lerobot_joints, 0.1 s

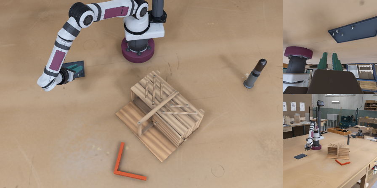R joints 51 56 80 -55 111 -50, 139 -294 96, -69 33 -64, -47 -88 4, 13. Camera 879 -82 1090, -49 5 -87, 13 99 -1
{"j1.pos": 50.7, "j2.pos": 56.2, "j3.pos": 79.6, "j4.pos": -55.4, "j5.pos": 110.9, "j6.pos": -50.0, "grip.pos": 16}

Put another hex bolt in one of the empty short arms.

{"j1.pos": 52.7, "j2.pos": 67.0, "j3.pos": 70.5, "j4.pos": -63.7, "j5.pos": 116.9, "j6.pos": -57.3, "grip.pos": 16}
